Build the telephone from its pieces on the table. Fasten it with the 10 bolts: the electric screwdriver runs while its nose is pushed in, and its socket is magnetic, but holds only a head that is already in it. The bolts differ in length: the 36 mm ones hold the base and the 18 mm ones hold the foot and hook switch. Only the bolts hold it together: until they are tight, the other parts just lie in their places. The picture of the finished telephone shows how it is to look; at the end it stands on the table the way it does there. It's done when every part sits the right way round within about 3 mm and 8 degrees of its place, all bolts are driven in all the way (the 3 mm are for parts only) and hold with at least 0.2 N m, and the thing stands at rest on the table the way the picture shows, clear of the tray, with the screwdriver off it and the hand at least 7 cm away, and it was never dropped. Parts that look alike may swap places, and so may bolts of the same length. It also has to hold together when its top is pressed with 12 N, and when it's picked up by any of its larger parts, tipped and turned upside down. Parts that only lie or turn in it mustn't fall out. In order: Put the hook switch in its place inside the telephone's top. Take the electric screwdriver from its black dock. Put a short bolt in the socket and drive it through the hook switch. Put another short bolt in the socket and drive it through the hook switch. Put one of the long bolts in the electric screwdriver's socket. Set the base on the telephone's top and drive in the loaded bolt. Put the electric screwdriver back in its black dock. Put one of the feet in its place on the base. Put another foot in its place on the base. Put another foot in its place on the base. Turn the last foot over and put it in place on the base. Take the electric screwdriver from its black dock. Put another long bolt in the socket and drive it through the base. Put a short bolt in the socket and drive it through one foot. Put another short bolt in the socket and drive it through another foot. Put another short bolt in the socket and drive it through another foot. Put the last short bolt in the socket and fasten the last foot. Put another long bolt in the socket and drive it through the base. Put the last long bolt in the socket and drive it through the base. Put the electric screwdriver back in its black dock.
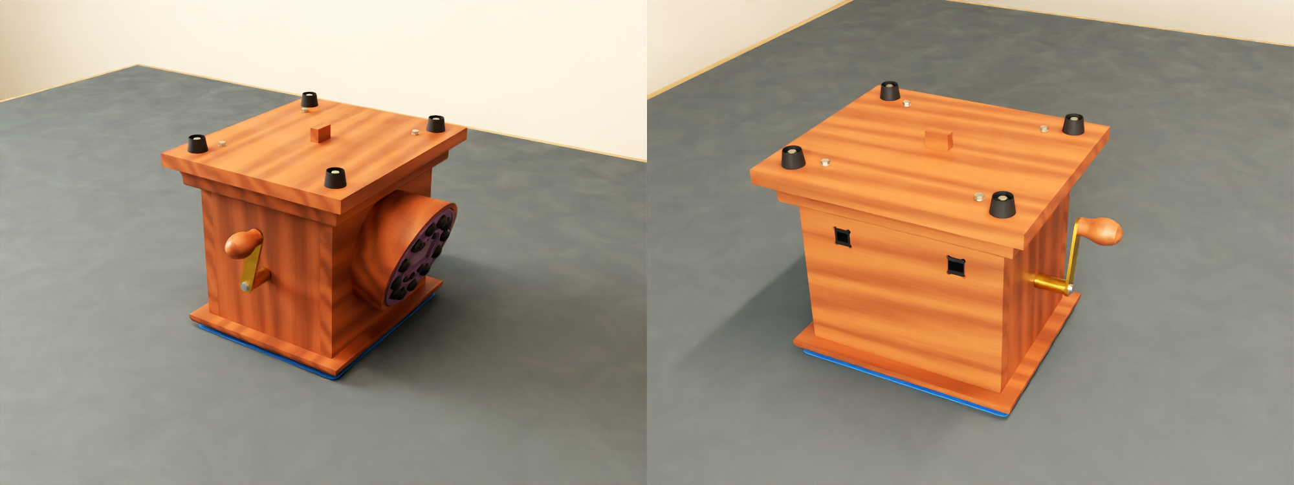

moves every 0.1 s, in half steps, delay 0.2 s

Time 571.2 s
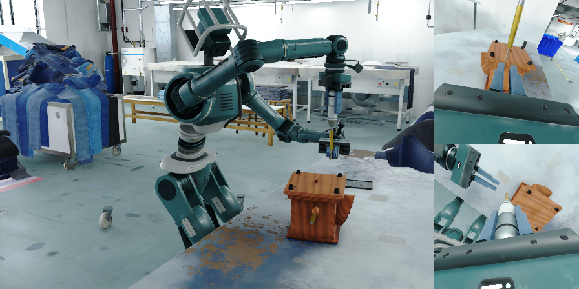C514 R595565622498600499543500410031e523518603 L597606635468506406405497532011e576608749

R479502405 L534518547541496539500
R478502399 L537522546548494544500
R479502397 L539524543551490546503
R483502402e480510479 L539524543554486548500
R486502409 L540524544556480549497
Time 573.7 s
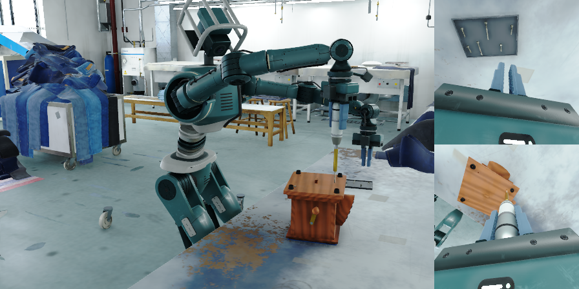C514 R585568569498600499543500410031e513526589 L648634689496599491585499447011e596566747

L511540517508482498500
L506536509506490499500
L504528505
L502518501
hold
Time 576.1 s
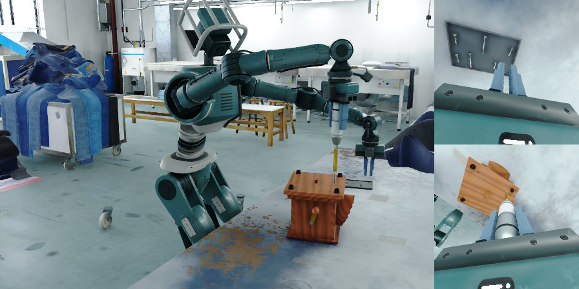C514 R585568569497600499543500410031e513526589 L652645694499600500594501467011e594571739

hold
hold
hold
hold
hold
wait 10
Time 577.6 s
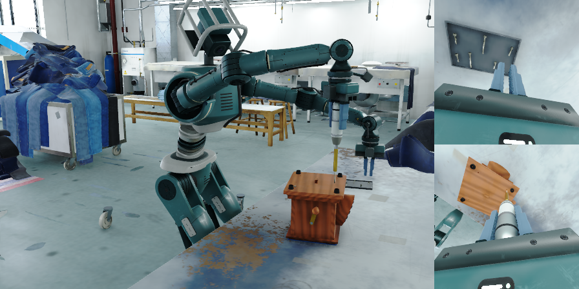C514 R585568569497600499543500410031e513526589 L652645694499600500594501467011e594571739

hold
hold
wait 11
R500508500 L502508504
R502520501 L504518508
R502526501 L507528512
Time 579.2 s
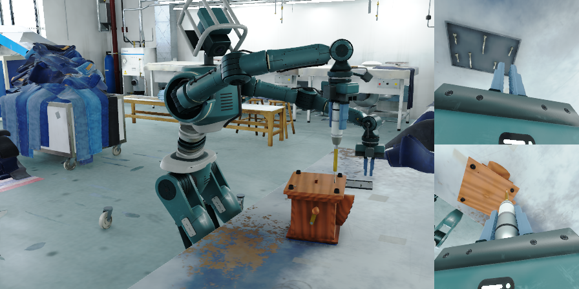C514 R585568569498600499543500410031e513526589 L652645694499600500594501467011e594571739

R500524500 L507534514
R498520499 L506530513
R498516499 L504524512
R500512500 L502516504
R500508500 L502512501
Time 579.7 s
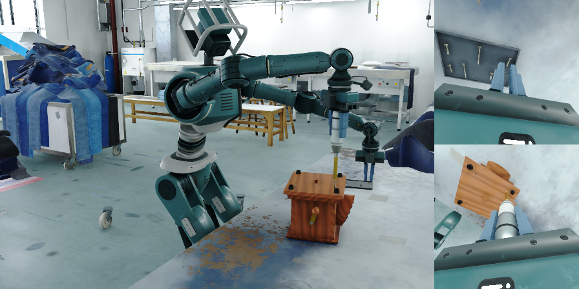C514 R585574569498600499543500410031e513528587 L654652697499600500594501467011e593575737

L500508500
L496506502
L494502501
L493502503
L497504501
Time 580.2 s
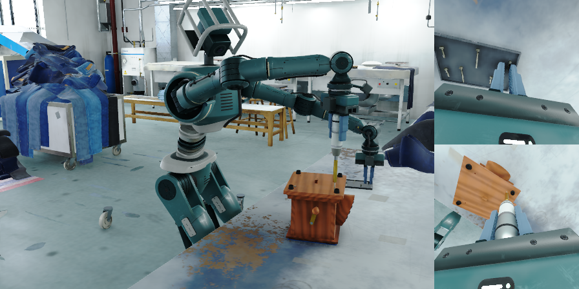C514 R585576569497600499543501410031e512529586 L654654697499600500594501467011e592576735

L500504500
L500504500
hold
R499498502
hold
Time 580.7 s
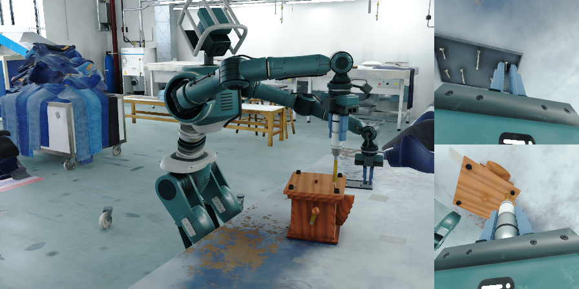C514 R585576569497600499543500410031e512529586 L653655697499600500594501467011e592577736

hold
hold
hold
hold
hold
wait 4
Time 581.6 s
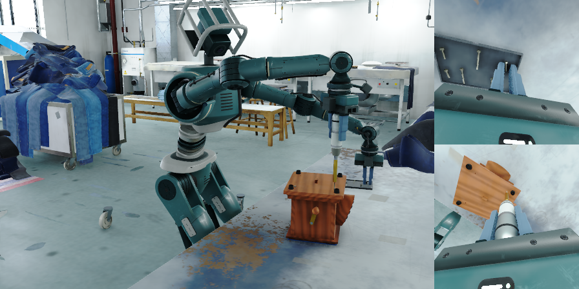C514 R585576569498600499543500410031e512529586 L653655697499600500594501467011e592577736

hold
R500500500 L500500500500500500497
R500504500
R500508500 L500500500500500500497
R500512500
R498516499
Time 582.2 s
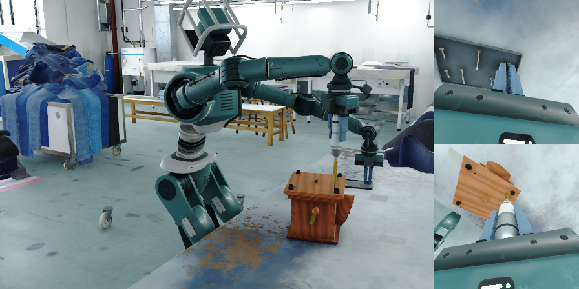C514 R585577569498600499543500410031e512529586 L653655697499600500594501467002e592577736

R498518499
R499516502
R499514502 L500500500500500500508
R499512502
R500516500
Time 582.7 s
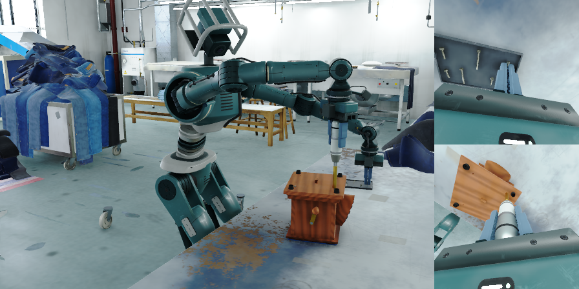C514 R585581569498600499543500410031e512531585 L653655697499600500594501467002e592577736

R500516500 L500500500
R500514500 L500496500
L500488500
L501476498
L498466499
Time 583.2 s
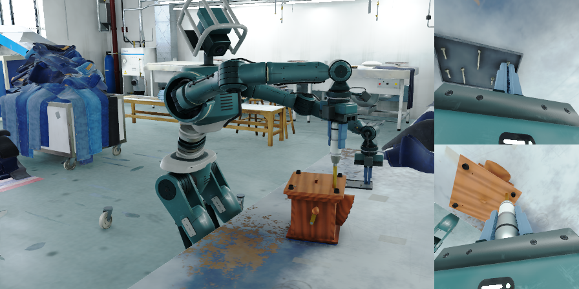C514 R585582569498600499543500410031e511531585 L653655698499600500594501467002e592577737

L495456497497504501500
R500512500 L492452490494512501500
L486452481489526502500
L481458471483540503500
R498512499 L473468461478552504500e504484527
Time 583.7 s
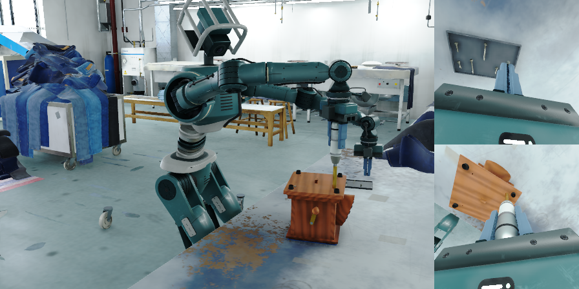C514 R585582569498600499543500410031e511531585 L652644696499600497592500462002e595571744

Re499498502 L468476455473562504500
R501512498 L462480453470568502500
L460478452467568499500
L457478450463570497500
R500512500 L455476448461568493500
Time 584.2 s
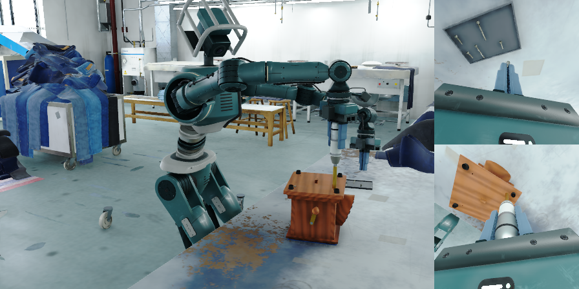C514 R585582569498600499543500410031e511531585 L643636685490597478561488422002e596568750

L458476451460564488500
L458476451457564486500
L460474449456562483500
R500512500 L456474447454560479500
L455472446452558475500
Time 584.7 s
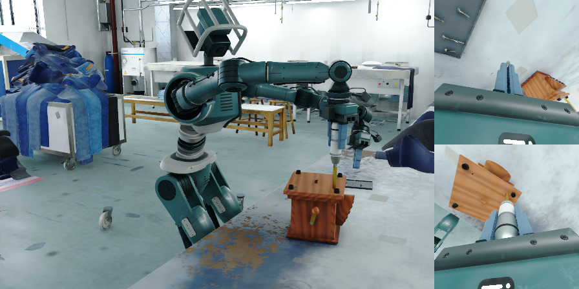C514 R585582569498600499543500410031e512531585 L631629673478586454506454412002e595572755

L458472448451554472500
L459472446449550468500
L457474445447546467500
R500512500 L459472446448542466500
L461472447448536463500
